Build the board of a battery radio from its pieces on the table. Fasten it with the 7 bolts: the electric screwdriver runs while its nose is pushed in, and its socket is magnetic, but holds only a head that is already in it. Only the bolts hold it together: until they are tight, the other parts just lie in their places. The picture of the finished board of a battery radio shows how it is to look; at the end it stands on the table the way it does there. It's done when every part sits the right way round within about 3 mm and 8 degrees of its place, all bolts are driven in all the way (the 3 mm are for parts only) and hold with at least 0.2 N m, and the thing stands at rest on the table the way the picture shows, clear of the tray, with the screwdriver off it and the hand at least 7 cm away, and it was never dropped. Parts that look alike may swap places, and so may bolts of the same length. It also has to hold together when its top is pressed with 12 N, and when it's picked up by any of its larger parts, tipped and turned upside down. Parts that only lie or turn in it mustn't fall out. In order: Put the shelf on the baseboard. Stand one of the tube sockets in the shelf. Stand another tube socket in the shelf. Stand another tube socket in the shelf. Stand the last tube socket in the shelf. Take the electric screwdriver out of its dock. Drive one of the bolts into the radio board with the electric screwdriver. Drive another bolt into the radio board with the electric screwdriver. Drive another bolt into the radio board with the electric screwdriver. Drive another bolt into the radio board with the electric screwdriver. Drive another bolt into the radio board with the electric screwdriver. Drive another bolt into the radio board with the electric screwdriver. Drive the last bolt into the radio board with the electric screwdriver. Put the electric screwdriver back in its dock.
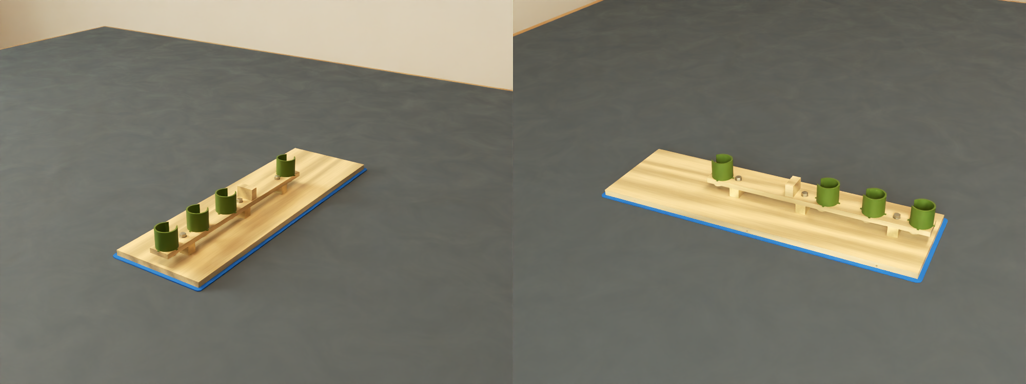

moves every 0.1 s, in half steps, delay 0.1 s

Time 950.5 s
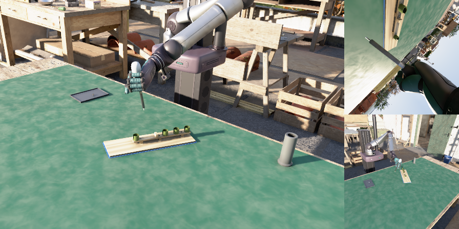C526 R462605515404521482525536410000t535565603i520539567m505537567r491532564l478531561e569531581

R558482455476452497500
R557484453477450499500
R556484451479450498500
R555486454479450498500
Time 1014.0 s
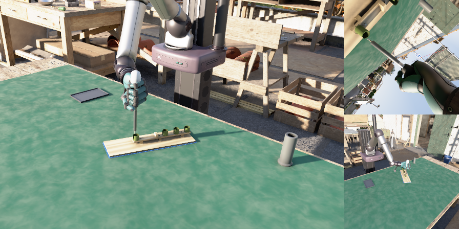C526 R470605475465507407593511466000t535565602i520539567m506537567r491532564l478531561e473519576

R502510504502500499500
hold
hold
hold
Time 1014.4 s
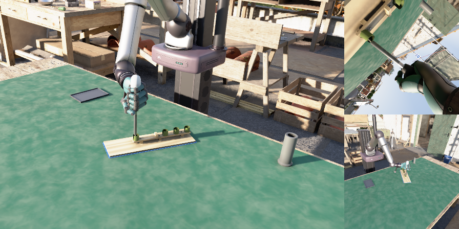C526 R470608475466507406594511467000t535565602i520539567m506537567r491532564l478531561e472521575

R499498503502500499500
hold
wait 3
Rl501508487
Rm499509492
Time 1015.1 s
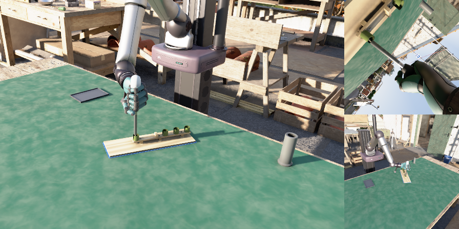C526 R470608475466507406594511467000t535565602i520539567m505537567r491532564l478531561e472521575

hold
hold
hold
hold
hold
Ri500508491
hold
hold
hold
Rm500510492
Ri501508491
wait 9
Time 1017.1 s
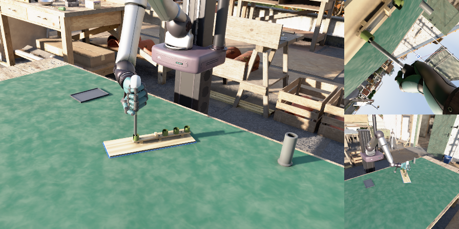C526 R470608475466507406594511467000t535565602i520539567m505537567r491532564l478531561e472521575

Rm500510492l500508488
hold
hold
Ri501508491
hold
hold
Rl501509488
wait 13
Rl500508487
hold
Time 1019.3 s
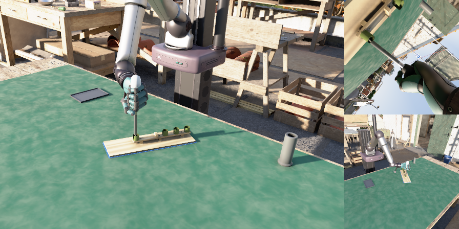C526 R470608475466507406594511467000t535565602i520539567m505537567r491532564l478531561e472521575

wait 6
Ri502508491
hold
R499498503502500499500l501508487
R499500503504500500500
R497504504m500510492
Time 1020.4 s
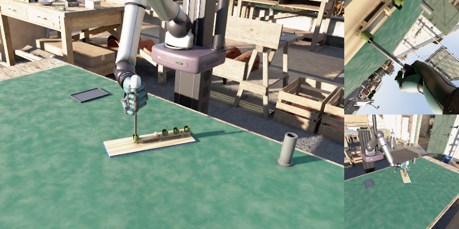C526 R470608475466508406594511467000t535565602i521539566m505537567r491532564l478531561e472521575

R497506504i501508491
R497506504
R496506502
Ri500508492
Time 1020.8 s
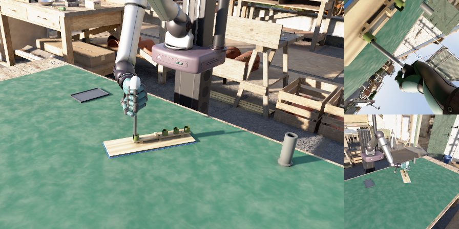C526 R470610475466509406594512467000t535565602i521539566m506537567r491532564l478531561e472521574

R498504501
R499502503
R499504503
Ri501508491
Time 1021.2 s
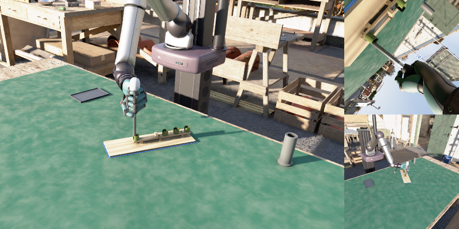C526 R469611475466509406594512467000t535565602i520539567m506537567r491532564l478531561e471522574

hold
hold
hold
hold
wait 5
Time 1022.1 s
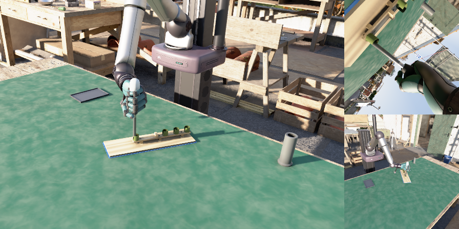C526 R469611475466509406594512467000t535565602i520539567m506538567r491532564l478531561e471522574

hold
hold
hold
Rr499510492
hold
hold
hold
hold
hold
hold
Rr499510491
hold
hold
hold
Rl501509488
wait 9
Rl500508487
hold
Rm499509492
hold
Ri501507490
hold
hold
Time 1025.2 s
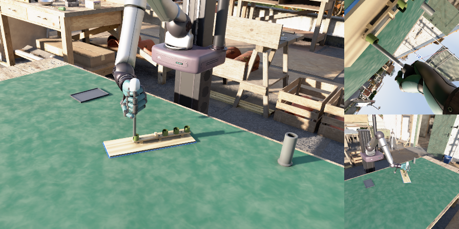C526 R469611475466509406594512467000t535565602i520539566m505537567r491532564l478531561e471522574

hold
hold
hold
hold
Ri500508491m500509492
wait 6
Ri501508491
hold
hold
hold
hold
Rm500509492r498510491l501508487
hold
hold
hold
R499498503r499510491
R500502504
R500506504
R499508503
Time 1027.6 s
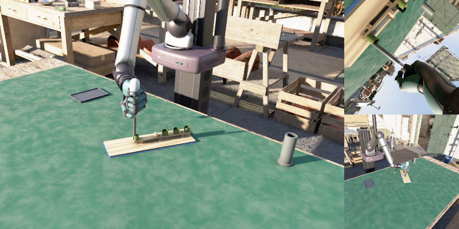C526 R469611475466509406594512467000t535565602i520539566m505537567r491532564l478531561e471522574

R499508503i501508491
R499506503
hold
R499506503
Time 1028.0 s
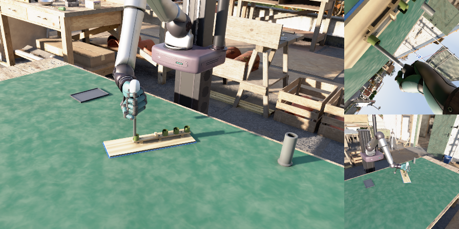C526 R469613475466509407594511467000t535565602i520539566m505537567r491532564l478531561e471523573

hold
R500506504r499510491
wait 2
R500506504
hold
